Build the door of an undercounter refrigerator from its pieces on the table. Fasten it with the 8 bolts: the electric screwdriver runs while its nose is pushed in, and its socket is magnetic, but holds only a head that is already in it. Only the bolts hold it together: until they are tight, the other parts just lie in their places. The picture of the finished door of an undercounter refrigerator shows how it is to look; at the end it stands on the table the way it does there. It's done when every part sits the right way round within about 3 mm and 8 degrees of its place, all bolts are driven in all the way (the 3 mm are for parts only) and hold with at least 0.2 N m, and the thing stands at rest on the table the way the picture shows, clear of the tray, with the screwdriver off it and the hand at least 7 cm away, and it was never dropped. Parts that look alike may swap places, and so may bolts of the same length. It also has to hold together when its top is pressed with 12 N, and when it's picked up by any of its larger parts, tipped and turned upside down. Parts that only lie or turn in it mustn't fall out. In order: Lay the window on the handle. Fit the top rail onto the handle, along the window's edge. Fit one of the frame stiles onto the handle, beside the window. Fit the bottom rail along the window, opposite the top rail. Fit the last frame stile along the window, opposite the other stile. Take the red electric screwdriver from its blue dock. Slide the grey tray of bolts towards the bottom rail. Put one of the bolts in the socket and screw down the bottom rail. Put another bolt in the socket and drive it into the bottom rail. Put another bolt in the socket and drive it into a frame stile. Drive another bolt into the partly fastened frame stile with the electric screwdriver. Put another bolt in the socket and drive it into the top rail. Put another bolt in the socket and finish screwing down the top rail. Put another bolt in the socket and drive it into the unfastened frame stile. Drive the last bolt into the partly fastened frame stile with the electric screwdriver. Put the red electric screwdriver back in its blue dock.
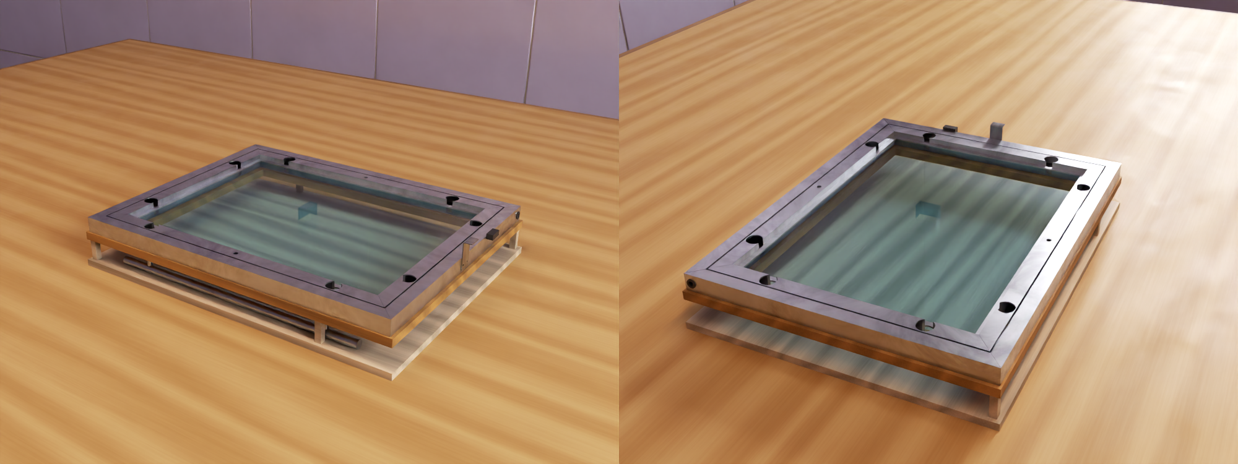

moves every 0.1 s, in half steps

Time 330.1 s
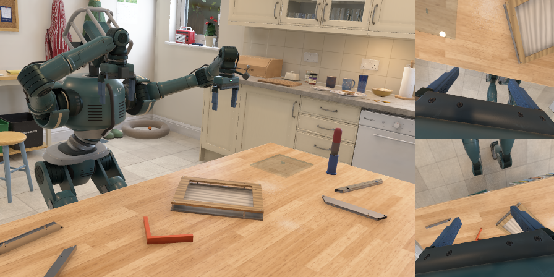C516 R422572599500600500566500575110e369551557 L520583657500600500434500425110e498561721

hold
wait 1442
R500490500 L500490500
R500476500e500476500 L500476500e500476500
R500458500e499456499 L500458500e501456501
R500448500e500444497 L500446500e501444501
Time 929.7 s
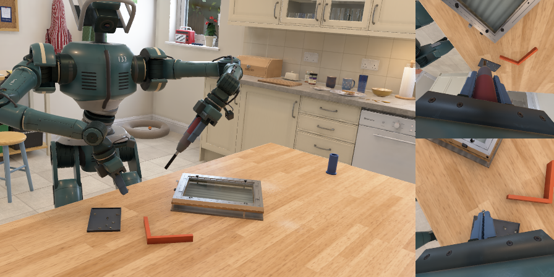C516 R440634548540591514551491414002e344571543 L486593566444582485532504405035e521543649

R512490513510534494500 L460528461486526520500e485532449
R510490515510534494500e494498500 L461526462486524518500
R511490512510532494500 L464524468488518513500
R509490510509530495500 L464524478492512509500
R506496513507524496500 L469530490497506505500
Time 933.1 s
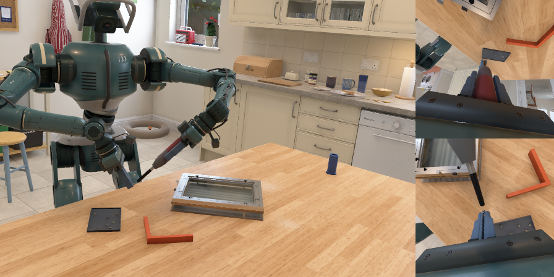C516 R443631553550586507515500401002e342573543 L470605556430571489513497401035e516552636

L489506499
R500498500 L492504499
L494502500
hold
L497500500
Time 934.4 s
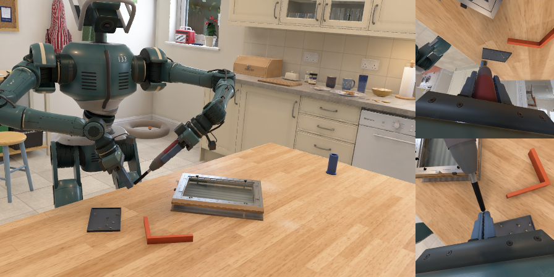C516 R443631553550586507515500401002e342573543 L468607556430571489513497401035e516553635

hold
R501498501500500500500
R501498501
hold
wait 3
L499500501497504500500
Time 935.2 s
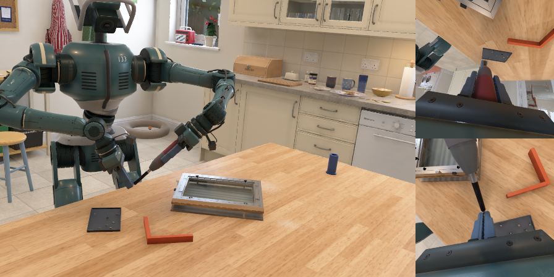C516 R443631553549587507515500401002e342572543 L468607556430571489512497401035e516553635

L497500500493508501500
L496500501487512498500
L496500501482518497500
L497500500476522497500
L497500500475526498500
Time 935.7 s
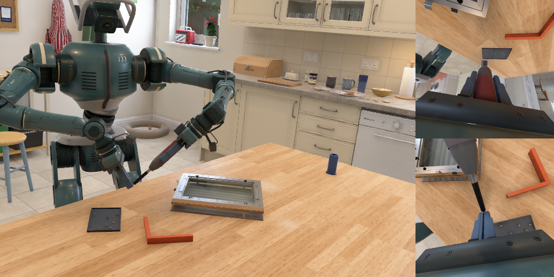C516 R443631553549587507515500401002e342572543 L468607556430571489499484401035e516555635

L499500501473526497500
L499500501475528496500
L499500501475528496500
L497502500473528497500
L497500500473526497500
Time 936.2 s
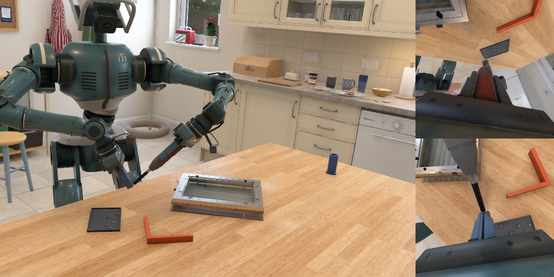C516 R443631553549587507515500401002e342572543 L468607556430571490475462411035e516557635

L497498500473526497500
L497498500473528497500
L500500500473528497500
L500500500473526497500
L500498500473526497500e500500500
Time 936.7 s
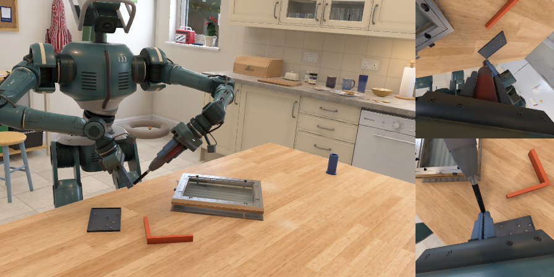C516 R444631553550586507515500401002e342572543 L468607556430570490454444431035e515559636

R500500500 L500498500473526497500
L500498500475526496500
L500500500475524496500
L500498500479522497500
L500498500485516498500
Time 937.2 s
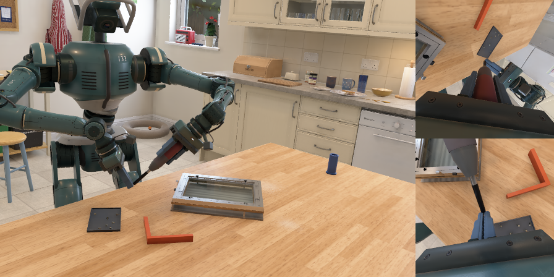C516 R444631553550586507515500401002e342572543 L468607556430570490439433458035e515561636

L500498500490510498500
hold
hold
hold
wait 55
R500502500500500500515
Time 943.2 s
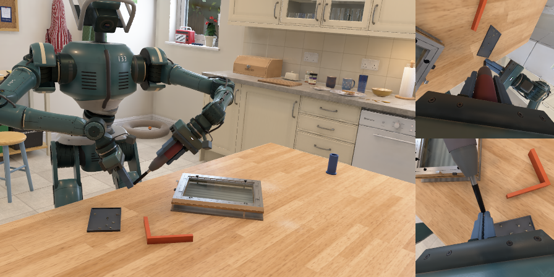C516 R444631553550586507515500401002e342572543 L467607556430570490437432463035e515561636

R500502500500500500508
hold
hold
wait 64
R497502500 L504496502
R490510498499498501500 L510490502
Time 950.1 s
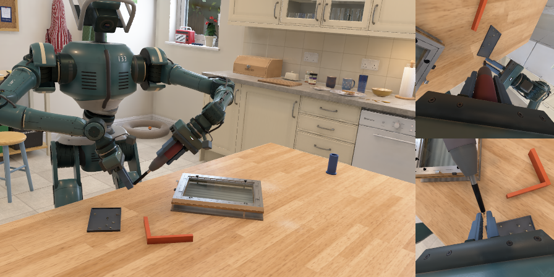C516 R443631553550586507515500401010e342572543 L468607556430571490437432463035e515561636

R486514496497492503500 L514484504499502496500
R486512494496484504500 L518482508499508487500
R489508491493476504500 L519486515498512480500
R492506488491470505500 L519490521497516476500
R492504488490466506500 L517492522497518473500
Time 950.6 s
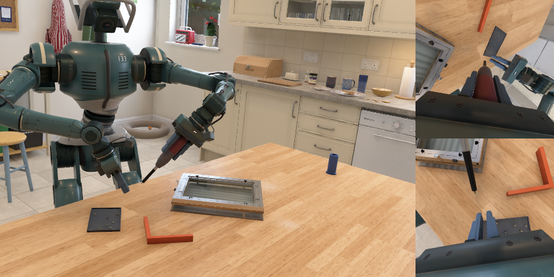C516 R440634551545589511531496405010e341572543 L472604559439579494426441469035e516556636

R492502488490466506500 L517494522498518470500
R491504487490466506500 L514494522498518470500
R491504487488466508500 L516492521496518471500e503466503
R492504488488466508500 L516492521497518473500
R492504488490466506500 L517492522497518473500
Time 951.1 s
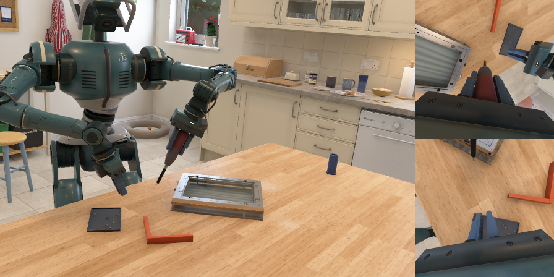C516 R438635547535592514559490420010e345569542 L477602564462593499409463485035e517548637

R491506487490466506500 L517492522498518470500
R492504485490466506500 L517488519498516470500
R491502487490466506500 L517490519498516470500
R491502487490466506500 L519490518497518473500
R490504485490466506500 L516496518499516474500
